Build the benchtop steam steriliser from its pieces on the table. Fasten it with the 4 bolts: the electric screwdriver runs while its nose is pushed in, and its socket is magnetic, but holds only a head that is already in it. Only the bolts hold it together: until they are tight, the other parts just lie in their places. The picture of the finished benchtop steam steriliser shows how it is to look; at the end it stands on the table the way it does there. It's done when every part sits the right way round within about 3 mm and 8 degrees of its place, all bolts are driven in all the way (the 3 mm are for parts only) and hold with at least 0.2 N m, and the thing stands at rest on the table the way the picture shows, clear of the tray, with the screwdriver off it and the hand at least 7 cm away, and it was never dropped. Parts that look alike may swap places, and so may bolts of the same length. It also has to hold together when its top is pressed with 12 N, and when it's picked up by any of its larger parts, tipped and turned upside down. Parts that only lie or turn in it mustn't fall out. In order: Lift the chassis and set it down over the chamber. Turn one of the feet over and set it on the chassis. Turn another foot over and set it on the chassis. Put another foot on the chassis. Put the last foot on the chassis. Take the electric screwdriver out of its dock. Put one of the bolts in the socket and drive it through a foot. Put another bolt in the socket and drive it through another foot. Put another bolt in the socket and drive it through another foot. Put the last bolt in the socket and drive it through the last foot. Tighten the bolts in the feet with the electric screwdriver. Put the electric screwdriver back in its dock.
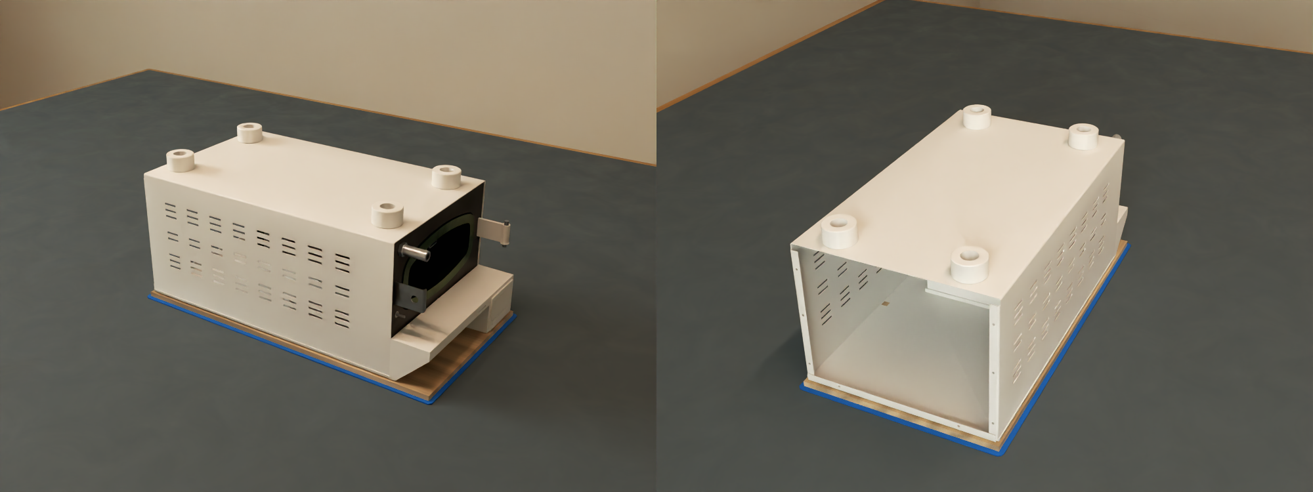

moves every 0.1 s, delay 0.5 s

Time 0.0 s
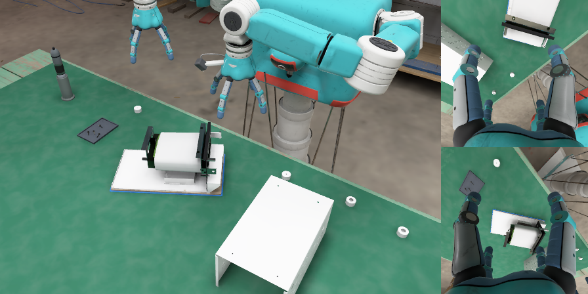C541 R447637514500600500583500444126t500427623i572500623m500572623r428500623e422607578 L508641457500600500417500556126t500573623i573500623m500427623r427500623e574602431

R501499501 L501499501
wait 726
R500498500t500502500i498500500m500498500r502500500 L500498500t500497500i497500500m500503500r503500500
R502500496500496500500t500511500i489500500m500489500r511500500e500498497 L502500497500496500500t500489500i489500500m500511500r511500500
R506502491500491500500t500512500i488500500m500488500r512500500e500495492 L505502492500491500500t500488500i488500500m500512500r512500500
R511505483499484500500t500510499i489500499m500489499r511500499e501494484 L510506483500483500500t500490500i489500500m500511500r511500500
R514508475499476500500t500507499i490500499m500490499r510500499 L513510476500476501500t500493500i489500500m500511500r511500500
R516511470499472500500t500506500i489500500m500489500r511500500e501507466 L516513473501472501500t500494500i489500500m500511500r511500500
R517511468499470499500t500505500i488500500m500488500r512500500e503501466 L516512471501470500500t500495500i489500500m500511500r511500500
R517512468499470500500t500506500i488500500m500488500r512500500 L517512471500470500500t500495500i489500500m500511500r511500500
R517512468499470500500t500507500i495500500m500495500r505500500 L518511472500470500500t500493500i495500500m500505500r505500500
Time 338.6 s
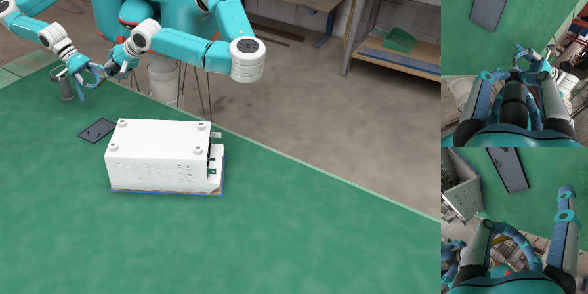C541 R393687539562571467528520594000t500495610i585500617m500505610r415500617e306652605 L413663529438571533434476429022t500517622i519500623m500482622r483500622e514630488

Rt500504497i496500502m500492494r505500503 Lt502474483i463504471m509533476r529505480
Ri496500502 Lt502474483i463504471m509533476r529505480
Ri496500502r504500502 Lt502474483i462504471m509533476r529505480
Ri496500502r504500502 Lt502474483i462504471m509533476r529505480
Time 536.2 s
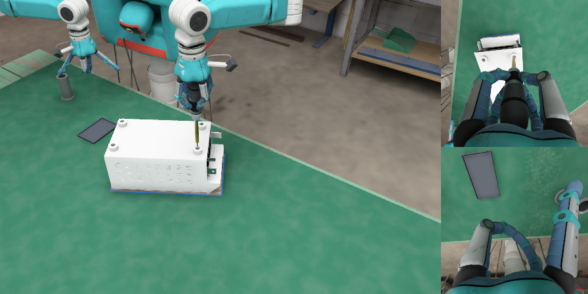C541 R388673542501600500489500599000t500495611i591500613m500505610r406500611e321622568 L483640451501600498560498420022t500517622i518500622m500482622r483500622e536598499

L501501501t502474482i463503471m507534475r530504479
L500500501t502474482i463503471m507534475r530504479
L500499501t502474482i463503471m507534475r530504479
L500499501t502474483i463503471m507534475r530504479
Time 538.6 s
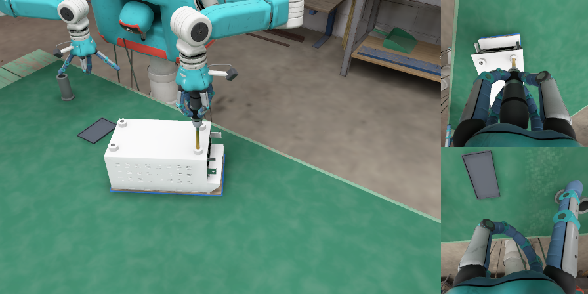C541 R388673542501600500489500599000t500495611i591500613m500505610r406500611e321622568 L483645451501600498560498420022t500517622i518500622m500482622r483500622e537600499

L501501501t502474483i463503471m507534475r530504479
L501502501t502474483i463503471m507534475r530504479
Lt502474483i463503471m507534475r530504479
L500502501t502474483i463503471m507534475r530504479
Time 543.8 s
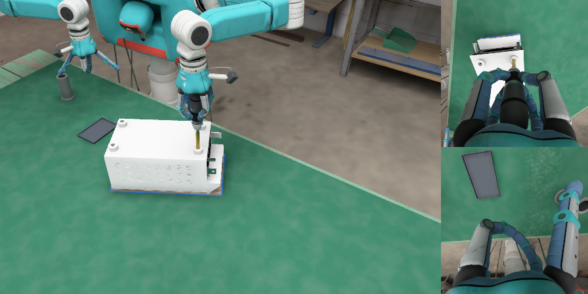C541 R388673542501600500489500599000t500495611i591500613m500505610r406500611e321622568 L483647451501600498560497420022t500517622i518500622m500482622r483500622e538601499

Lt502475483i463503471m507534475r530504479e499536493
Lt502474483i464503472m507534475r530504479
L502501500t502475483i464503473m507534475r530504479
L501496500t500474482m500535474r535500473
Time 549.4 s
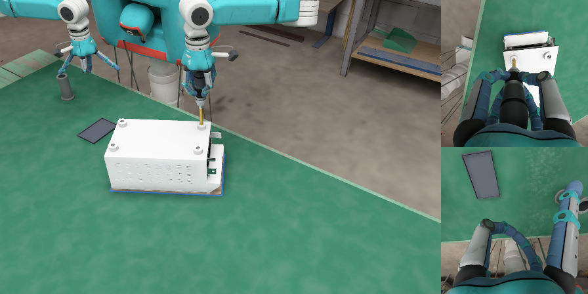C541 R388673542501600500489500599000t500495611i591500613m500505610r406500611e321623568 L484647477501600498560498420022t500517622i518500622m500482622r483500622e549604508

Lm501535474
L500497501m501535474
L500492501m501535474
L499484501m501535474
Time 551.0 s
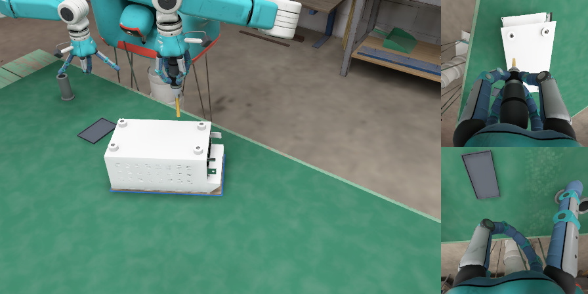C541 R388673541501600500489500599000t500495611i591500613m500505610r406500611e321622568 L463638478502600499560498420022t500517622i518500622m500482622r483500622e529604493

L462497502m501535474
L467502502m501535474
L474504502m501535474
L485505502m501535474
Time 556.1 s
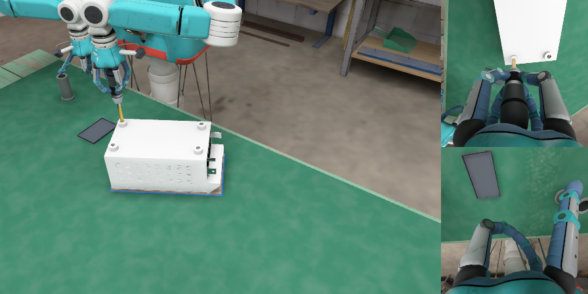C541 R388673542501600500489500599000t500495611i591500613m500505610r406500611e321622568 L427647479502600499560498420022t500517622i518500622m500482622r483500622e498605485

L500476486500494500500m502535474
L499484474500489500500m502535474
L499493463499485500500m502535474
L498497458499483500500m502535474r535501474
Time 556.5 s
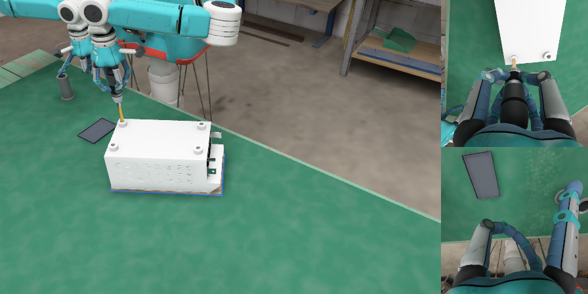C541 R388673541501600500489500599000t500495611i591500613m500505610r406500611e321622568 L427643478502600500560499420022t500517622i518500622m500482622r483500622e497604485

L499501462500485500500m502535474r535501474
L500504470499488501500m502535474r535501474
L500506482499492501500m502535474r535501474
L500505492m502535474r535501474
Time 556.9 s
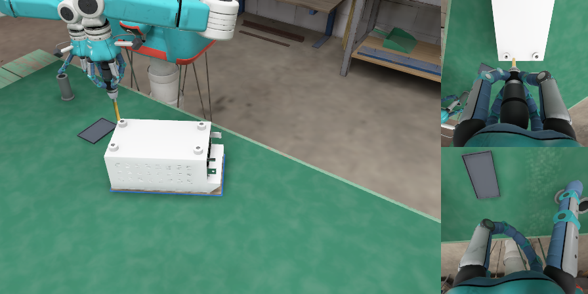C541 R388673541501600500489500599000t500495611i591500613m500505610r406500611e321622568 L427638468502600500571498430022t500517622i518500622m500482622r483500622e494601485

L500502498i463501470m502535474r535501474
Li463501470m502535474r535501474
Li463501470m502535474r535501474
L501498502i463501470m502535474r535501474
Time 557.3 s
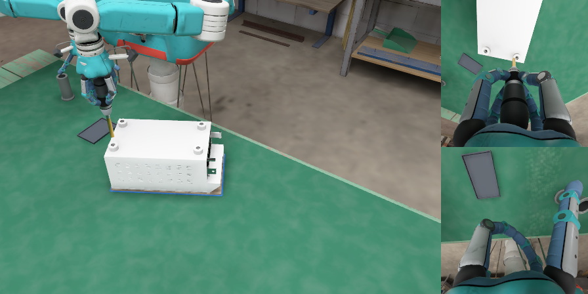C541 R388673541501600500489500599000t500495611i591500613m500505610r406500611e321622568 L426641454501600500583499444022t500517622i518500622m500482622r483500622e489602485

Li463501470m502535474r535501474
Li463501470m502535474r535501474
Li463501470m502535474r535501474
Li463501470m502535474r535501474
Li463501470m502535474r535501474
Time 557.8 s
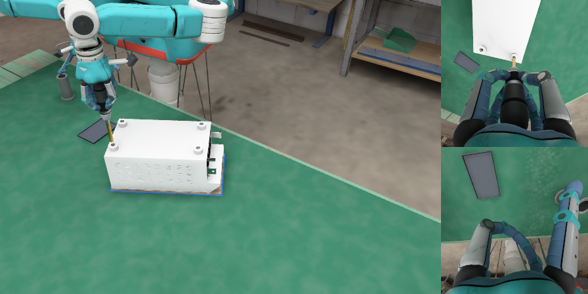C541 R388673542501600500489500599000t500495611i591500613m500505610r406500611e321622568 L426642454501600500583499445022t500517622i518500622m500482622r483500622e489603485

Li463501470m502535474r535501474
Li463501470m502535474r535501474
Li463501470m502535475r535501474
Li463501470m502535475r535501474
Li463501470m502535474r535501474
Li463501470m502535474r535501474
Li463501470m502535474r535501474
Li463501470m502535474r535501474
L500500500i463501470m502535474r535501474
L500503500i463501470m502535474r535501474
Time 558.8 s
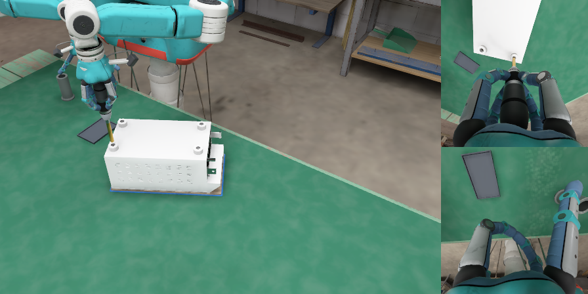C541 R388673542501600500489500599000t500495611i591500613m500505610r406500611e321622568 L426642454501600500583499445022t500517622i518500622m500482622r483500622e489603485

L501506500i463501470m502535474r535501474
L501506501i463501470m502535474r535501474
L501505501i463501470m502535474r535501474
L501504501i463501470m502535474r535501474
L501503501500499500500i463501470m502535474r535501474
L501502501i463501470m502535474r535501474
L501503500i463501470m502535474r535501474
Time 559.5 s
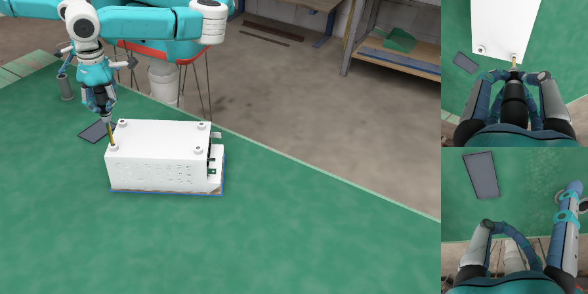C541 R388673542501600500489500599000t500495611i591500613m500505610r406500611e321622568 L426645453501600500583499445022t500517622i518500622m500482622r483500622e490604485

L501504500i463501470m502535474r535501474
L501504501i463501470m502535474r535501474
L501504501i463501470m502535474r535501474
Li463501470m502535474r535501474
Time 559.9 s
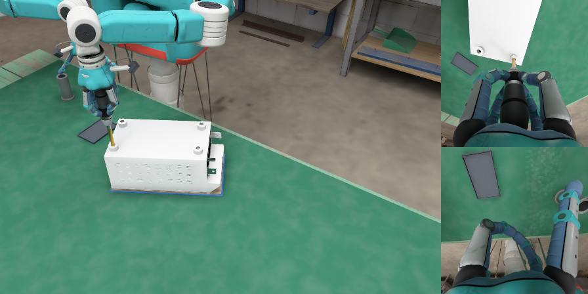C541 R388673542501600500489500599000t500495611i591500613m500505610r406500611e321622568 L426646454501600500584499445022t500517622i518500622m500482622r483500622e490605485

L501503501i463501470m502535474r535501474
Li463501470m502535474r535501474
Li463501470m502535474r535501474
Li463501470m502535474r535501474
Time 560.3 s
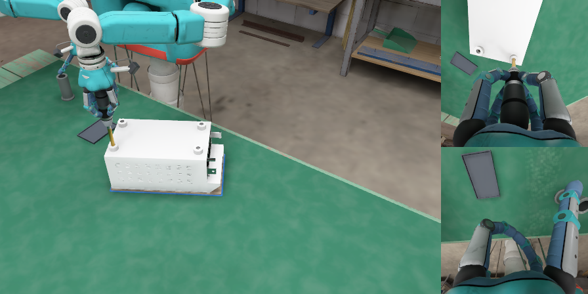C541 R388673542501600500489500599000t500495611i591500613m500505610r406500611e321622568 L426647454501600500584499445022t500517622i518500622m500482622r483500622e490605485

Li463501470m502535474r535501474
Li463501470m502535474r535501474
Li463501470m502535474r535501474
Li463501470m502535474r535501474
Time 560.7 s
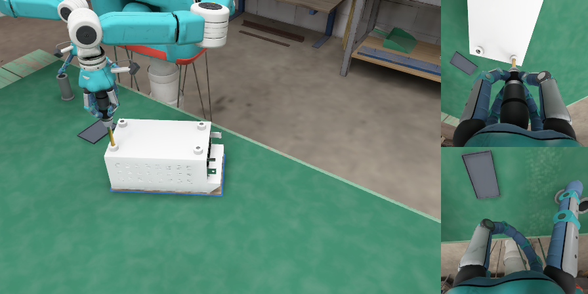C541 R388673542501600500489500599000t500495611i591500613m500505610r406500611e321622568 L426647454501600500584499446022t500517622i518500622m500482622r483500622e490605485

Li463501470m502535474r535501474
Li463501470m502535474r535501474
Li463501470m502535474r535501474
L501501500i463501470m502535474r535501474
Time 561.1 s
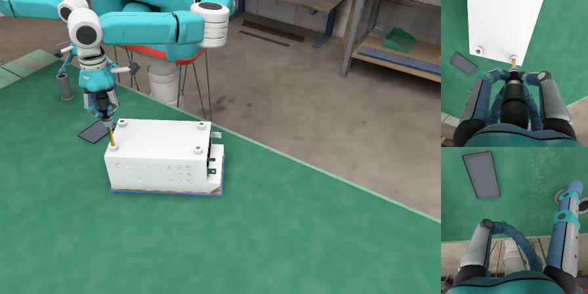C541 R388673542501600500489500599000t500495611i591500613m500505610r406500611e321622568 L426647454501600500584499445022t500517622i518500622m500482622r483500622e490605485

L501496500i463501470m502535474r535501474
L501489501i463501470m502535474r535501474
L502481501i463501470m502535474r535501474
L508474502499499500500i463501470m502535474r535501474
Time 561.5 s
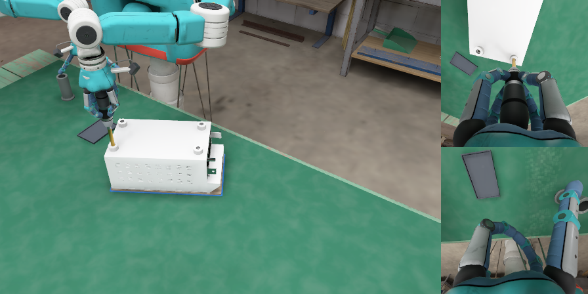C541 R388673542501600500489500599000t500495611i591500613m500505610r406500611e321622568 L426647454501600500584499445022t500517622i518500622m500482622r483500622e490605485

L517479502499497500500i463501470m502535474r535501474
L527487500500495500500i463501470m502535474r535501474
L535494499501494500500i463501470m502535474r535501474
L540497499500493500500i463501470m502535474r535501474
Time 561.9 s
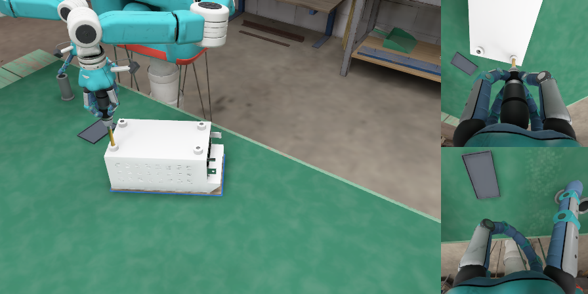C541 R388673541501600500489500599000t500495611i591500613m500505610r406500611e321622568 L427644453501600500584499445022t500517622i518500622m500482622r483500622e490603485

L542497500500493500500i463501470m502535474r535501474
L541497500500493500500i463501470m502535474r535501474
L541498500500493500500i463501470m502535474r535501474
L540498500500493500500i463501470m502535474r535501474
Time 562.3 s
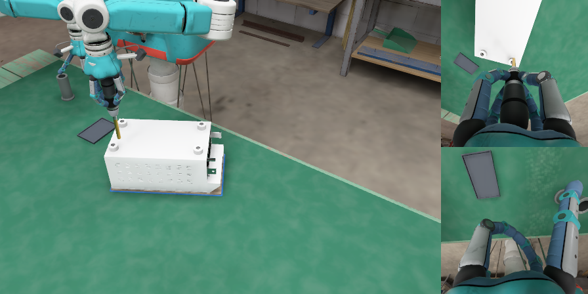C541 R388673541501600500489500599000t500495611i591500613m500505610r406500611e321622568 L437638453502600500587499451022t500517622i518500622m500482622r483500622e499601486

L540498499500493500500i463501470m502535474r535501474
L540499499500493499500i463501470m502535474r535501474
L540499499500493499500i463501470m502535474r535501474
L538500499500493500500i463501470m502535474r535501474
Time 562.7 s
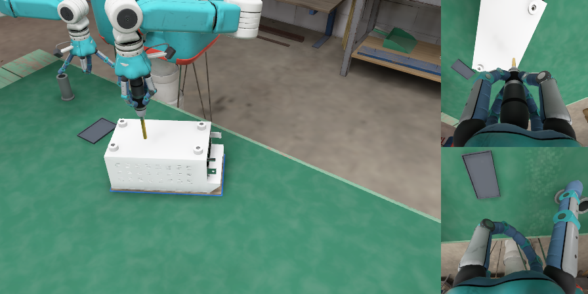C541 R388673542501600500489500599000t500495611i591500613m500505610r406500611e321622568 L455638452501600500592499461022t500517622i518500622m500482622r483500622e516601489

L532502500500494500500i463501469m502535474r535501473
L523504501500496500500i463501469m502535474r535501473
L512505501i463501470m502535474r535501474
L505504501i463501470m502535474r535501474
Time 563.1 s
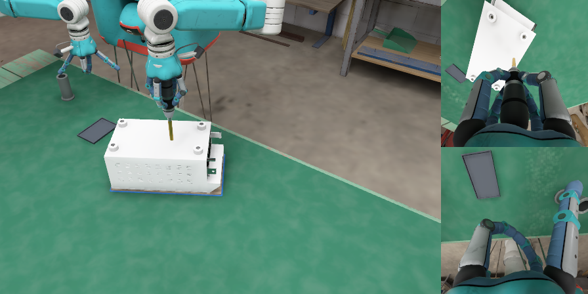C541 R388673542501600500489500599000t500495611i591500613m500505610r406500611e321622568 L473639451502600500596498471022t500517622i518500622m500482622r483500622e529601494

Li463501469m502535474r535501473
Li463501469m502535474r535501473
Li463501469m502535474r535501473
Li463501470m502535474r535501474
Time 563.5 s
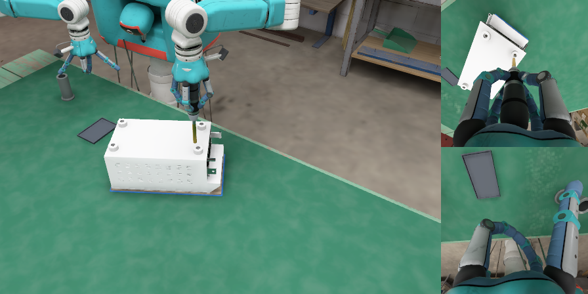C541 R388673542501600500489500599000t500495611i591500613m500505610r406500611e321622568 L483641451502600500597498477022t500517622i518500622m500482622r483500622e536601498

Li463501470m502535474r535501474
Li463501469m502535474r535501473
Li463501469m502535474r535501473
Li463501469m502535474r535501473
Li463501469m502535474r535501473
Li463501469m502535474r535501473
Li463501469m502535474r535501473
Li463501469m502535474r535501473
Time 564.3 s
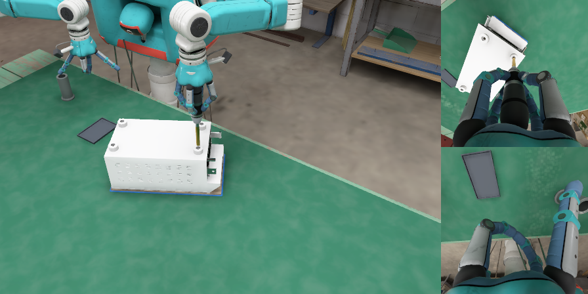C541 R388673542501600500489500599000t500495611i591500613m500505610r406500611e321622568 L483642451502600500597498477022t500517622i518500622m500482622r483500622e536601498

Li463501469m502535474r535501473
Li463501469m502535474r535501473
Li463501469m502535474r535501473
L500498501i463501469m502535474r535501473
L500501501i463501469m502535474r535501473
L500503501i463501469m502535474r535501473
L501505501i463501469m502535474r535501473
L501505501i463501469m502535474r535501473
L500504501i463501469m502535474r535501473
L500503501i463501469m502535474r535501473
L500502501i463501469m502535474r535501473
L501502501i463501470m502535474r535501473
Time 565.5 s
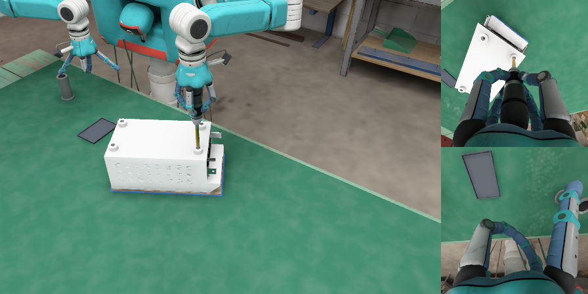C541 R388673542501600500489500599000t500495611i591500613m500505610r406500611e321622568 L483644451502600500597498477022t500517622i518500622m500482622r483500622e537602498

L501503501i463501470m502535474r535501473
L501504501i463501470m502535474r535501473
L501504501i463501470m502535474r535501473
L501504500i463501470m502535474r535501473
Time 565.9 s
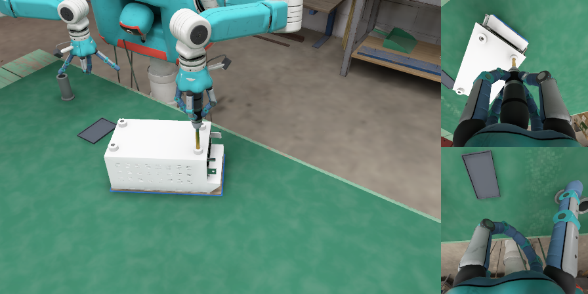C541 R388673542501600500489500599000t500495611i591500613m500505610r406500611e321622568 L483646451502600500597498477022t500517622i518500622m500482622r483500622e537602498

L501503500i463501470m502535474r535501473
Li463501470m502535474r535501473
L501503501i463501470m502535474r535501473
Li463501470m502535474r535501473
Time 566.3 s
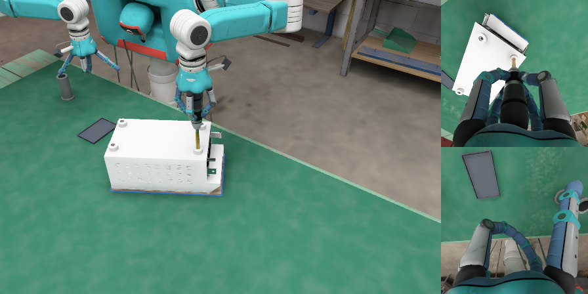C541 R388673542501600500489500599000t500495611i591500613m500505610r406500611e321622568 L483647451502600499597498477022t500517622i518500622m500482622r483500622e537603498

Li463501470m502535474r535501473
Li463501470m502535474r535501473
Li463501470m502535474r535501473
Li463501470m502535474r535501473
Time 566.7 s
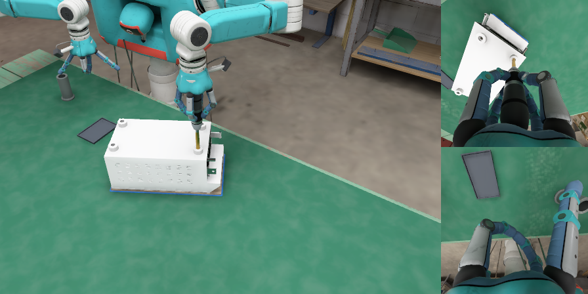C541 R388673542501600500489500599000t500495611i591500613m500505610r406500611e321622568 L483647451502600499597498477022t500517622i518500622m500482622r483500622e537603498

Li463501470m502535474r535501473
Li463501470m502535474r535501473
Li463501470m502535474r535501473
Li463501470m502535474r535501473
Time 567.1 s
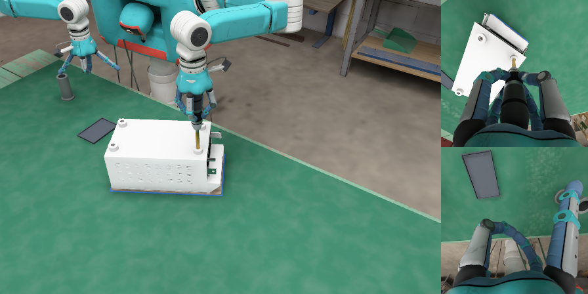C541 R388673542501600500489500599000t500495611i591500613m500505610r406500611e321622568 L483647451502600499597498477022t500517622i518500622m500482622r483500622e537603498

Li463501470m502535474r535501473
Li463501470m502535474r535501473
Li463501470m502535474r535501473
Li463501470m502535474r535501473
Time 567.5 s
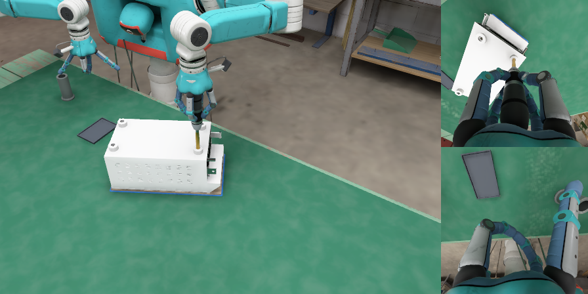C541 R388673542501600500489500599000t500495611i591500613m500505610r406500611e321622568 L483647451502600499597498477022t500517622i518500622m500482622r483500622e537603498

Li463501470m502535474r535501473
Li463501470m502535474r535501473
Li463501470m502535474r535501473
Li463501470m502535474r535501473
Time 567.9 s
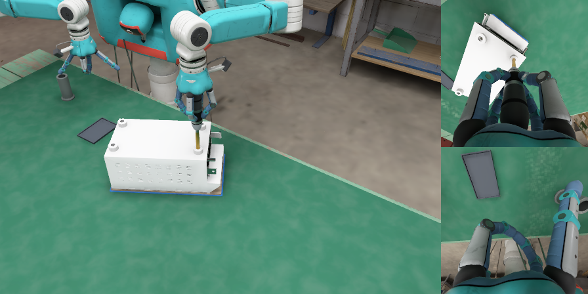C541 R388673542501600500489500599000t500495611i591500613m500505610r406500611e321622568 L483647451502600499597498477022t500517622i518500622m500482622r483500622e537603498

Li463501470m502535474r535501473
Li463501470m502535474r535501473
Li463501470m502535474r535501473
Li463501470m502535474r535501473
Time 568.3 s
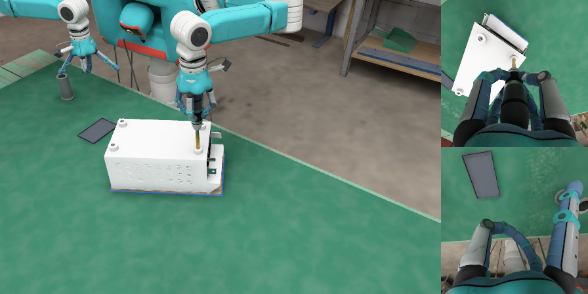C541 R388673542501600500489500599000t500495611i591500613m500505610r406500611e321622568 L483647451502600499597498477022t500517622i518500622m500482622r483500622e537603498

Li463501470m502535474r535501473
Li463501470m502535474r535501473
Li463501470m502535474r535501473
Li463501470m502535474r535501473
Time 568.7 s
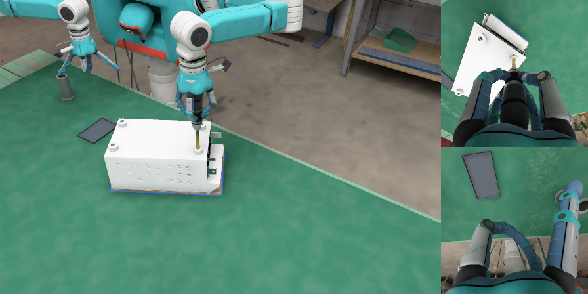C541 R388673542501600500489500599000t500495611i591500613m500505610r406500611e321622568 L483647451502600499597498477022t500517622i518500622m500482622r483500622e537603498

Li463501470m502535474r535501473
Li463501470m502535474r535501473
Li463501470m502535474r535501473
Li463501470m502535474r535501473
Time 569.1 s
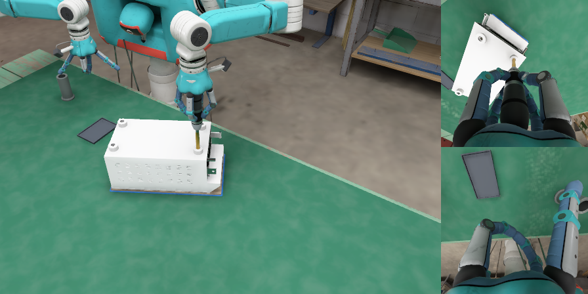C541 R388673542501600500489500599000t500495611i591500613m500505610r406500611e321622568 L483647451502600499597498477022t500517622i518500622m500482622r483500622e537603498

Li463501470m502535474r535501473
Li463501470m502535474r535501473
Li463501470m502535474r535501473
Li463501470m502535474r535501473
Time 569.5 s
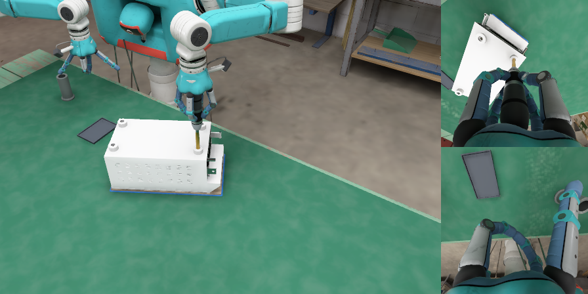C541 R388673542501600500489500599000t500495611i591500613m500505610r406500611e321622568 L483647451502600499597498477022t500517622i518500622m500482622r483500622e537603498

Li463501470m502535474r535501473
Li463501470m502535474r535501473
Li463501470m502535474r535501473
Li463501470m502535474r535501473
